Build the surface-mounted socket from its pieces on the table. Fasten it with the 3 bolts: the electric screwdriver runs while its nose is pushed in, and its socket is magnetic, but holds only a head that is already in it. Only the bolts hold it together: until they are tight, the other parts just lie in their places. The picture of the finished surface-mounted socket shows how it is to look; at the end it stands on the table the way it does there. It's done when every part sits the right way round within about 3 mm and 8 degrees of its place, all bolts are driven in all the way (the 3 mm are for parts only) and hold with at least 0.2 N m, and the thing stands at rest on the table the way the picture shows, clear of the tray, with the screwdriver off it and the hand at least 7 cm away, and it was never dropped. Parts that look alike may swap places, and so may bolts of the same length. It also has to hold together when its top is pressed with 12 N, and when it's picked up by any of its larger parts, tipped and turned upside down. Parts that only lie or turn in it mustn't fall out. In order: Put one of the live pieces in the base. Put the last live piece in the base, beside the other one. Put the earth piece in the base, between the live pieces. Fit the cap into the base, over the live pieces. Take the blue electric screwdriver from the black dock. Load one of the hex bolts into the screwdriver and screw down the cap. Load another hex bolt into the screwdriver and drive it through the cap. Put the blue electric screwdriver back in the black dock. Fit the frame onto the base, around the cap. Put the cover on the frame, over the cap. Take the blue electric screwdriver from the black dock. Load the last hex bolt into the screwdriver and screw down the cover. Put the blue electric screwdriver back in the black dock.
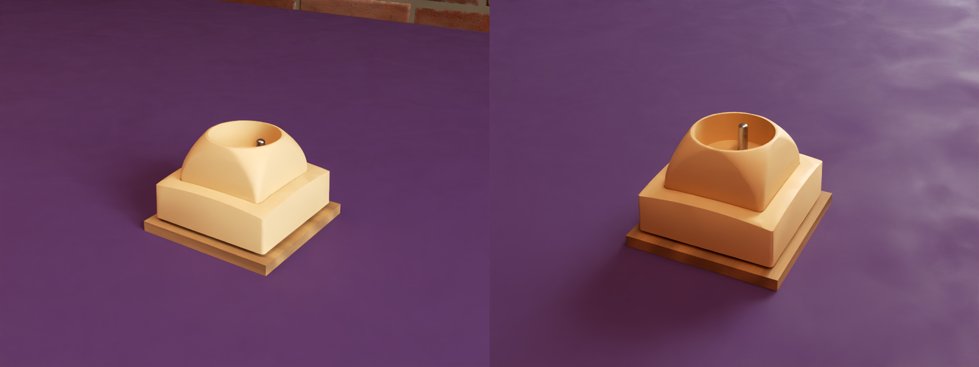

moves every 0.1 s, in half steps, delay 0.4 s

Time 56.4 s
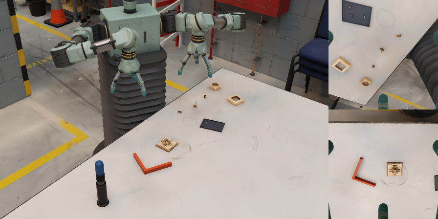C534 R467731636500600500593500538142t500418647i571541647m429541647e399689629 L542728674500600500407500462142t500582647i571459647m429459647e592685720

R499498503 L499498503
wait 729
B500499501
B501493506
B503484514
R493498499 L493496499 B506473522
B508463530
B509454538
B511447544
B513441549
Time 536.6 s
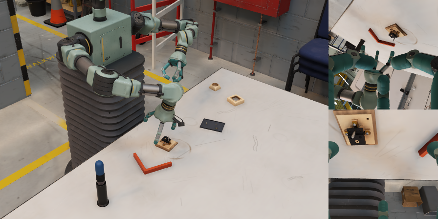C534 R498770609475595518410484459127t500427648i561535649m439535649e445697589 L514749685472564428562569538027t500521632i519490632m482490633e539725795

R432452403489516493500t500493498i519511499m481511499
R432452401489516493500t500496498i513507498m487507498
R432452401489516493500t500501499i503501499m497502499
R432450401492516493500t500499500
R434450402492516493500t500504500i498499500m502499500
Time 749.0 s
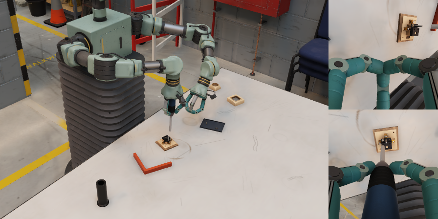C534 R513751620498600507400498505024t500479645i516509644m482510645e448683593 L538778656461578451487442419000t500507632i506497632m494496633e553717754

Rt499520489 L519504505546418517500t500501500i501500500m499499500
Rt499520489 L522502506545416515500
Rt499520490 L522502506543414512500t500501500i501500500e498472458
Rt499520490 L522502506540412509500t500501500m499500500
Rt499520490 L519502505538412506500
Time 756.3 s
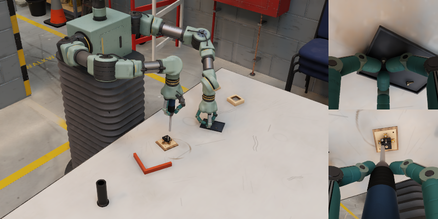C534 R513751620498600507400498505024t500479645i516509644m482510645e447684592 L560800661501600493580504561010t500513633i511494632m488493633e550712729

Rt499520490
Rt499520490i480487486
Rt499520490
Rt499520489 Lt500495500i496502500m504502500
Rt499520489
Rt499520489 Lt500495500i496503500m504502500
Rt499520490 L498498501t500495500i496503500m505503500
Rt499520490 Lt500496500i496503500
Rt499520490 L498500501t500499499i499501499m502501499
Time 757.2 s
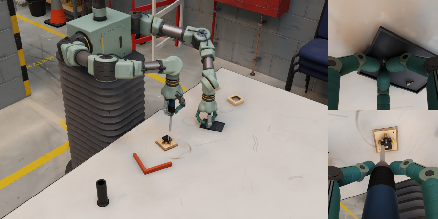C534 R513751620498600507400498505024t500479645i517509644m482510645e447684592 L560800661501600493580503561010t500512633i511493632m489494633e551712729

Rt499520490 Lt500497496i495503495m504503495
Rt499520490 Lt500494496i494504495m506504495
Rt499520489 Lt500494497
Rt499520489
Rt499520490
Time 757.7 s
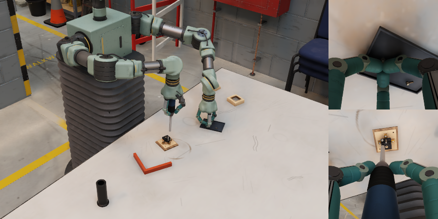C534 R513751620498600507400498505024t500479645i516509644m482510645e447684592 L560800661501600493579503561000t500507634i507496634m493496634e551712729

Rt499520490
Rt499520490 L498494501
Rt499520490 L498490501
Rt499520490 L497482500
Rt499520490 L496472501
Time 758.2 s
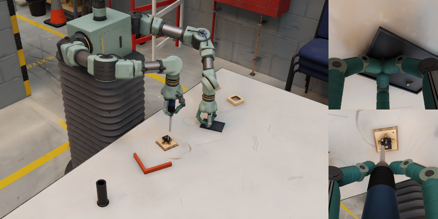C534 R513751620498600507400498505024t500479645i517509644m482510645e447684592 L560800661501600493580503561000t500507633i507495633m493495633e551712729

Rt499520489 L496470501
Rt499520489 L497474502
Rt499520490 L498482501
Rt499520490
Rt499520490
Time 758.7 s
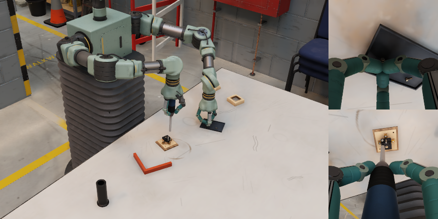C534 R513751620498600507400498505024t500479645i517509644m482510645e447684592 L560798661501600493580503561000t500506633i507495633m493495633e551711730

Rt499520490i479488486
Rt499520490
Rt499520490
Rt499520490 Lt500495497
Rt499520490
Rt499520490
Rt499520490
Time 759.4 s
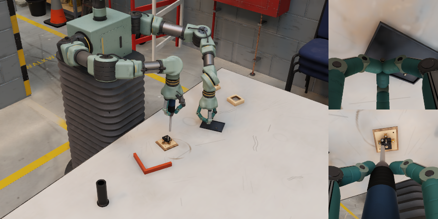C534 R513751620498600507400498505024t500479645i516509644m482510645e447684592 L560795661501600493580503561000t500506633i507495633m493495633e551709730

Rt499520490
Rt499520490i480488486
Rt499520490
Rt499520490
Rt499520489 Li494505496
Rt499520489
Rt499520490
Rt499520490 Li494505495
Rt499520490
Rt499520490
Rt499520490
Rt499520489
Rt499520489
Rt499520490
Rt499520490
Rt499520490
Rt499520490
Rt499520489
Rt499520489
Rt499520490
Rt499520490
Rt499520490
Rt499520490 Li495506495
Rt499520489
Rt499520489
Rt499520490
Rt499520490
Rt499520490
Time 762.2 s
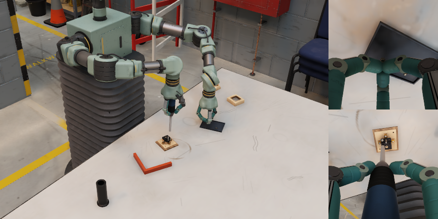C534 R513751620498600507400498505024t500479645i516509644m482510645e447684592 L560795661501600493580503561000t500507634i507495634m494496633e551709730

Rt499520490
Rt499520489
Rt499520489
Rt499520490
Rt499520490
Rt499520490
Rt499520490
Rt499520489
Rt499520489
Rt499520490
Rt499520490
Rt498520490
Rt498520490
Rt498520489
Rt498520489
Rt498520490
Rt498520490
Rt498520490
Rt498520489
Rt498520489
Rt498520490
Rt498520490
Rt498520490
Rt498520490
Rt498520490
Rt498520490
Rt498520490
Rt498520490
Rt498520490
Rt498520490
Rt498520490
Rt498520490
Rt498520490
Rt498520490
Rt498520490
Rt498520490
Rt498520490
Rt498520490
Rt498520490
Rt498520490
Rt498520490
Rt498520490
Rt498520490
Rt498520490
Rt498520490
Rt498520490
Rt498520490
Rt498520490
Rt498520490
Rt498520490
Rt498520490
Rt498520490 Li494506494
Rt498520490
Rt498520490
Rt498520490
Rt498520490
Rt498520490
Rt498520490
Rt498520490
Rt498520490
Rt498520490
Rt498520490
Rt498520490
Rt498520490
Rt498520490
Rt498520490
Rt498520490
Rt498520490
Rt498520490
Rt498520490
Rt498520490
R497494502t498520490 L496496501
R493482508505500493500t498520490 L490488500500502500500
R489468519511500489500t498520490 L483476498498506501500
R482442532521502478500t498520490 L473464495492518503500
R476422547529502469500t498520490 L465460494485530507500
R473410557536502462500t498520490 L459464494477548510500
R477414561536502462500t498520490 L457470491469562512500
R485442555531502468500t498520490 L457478491462570510500
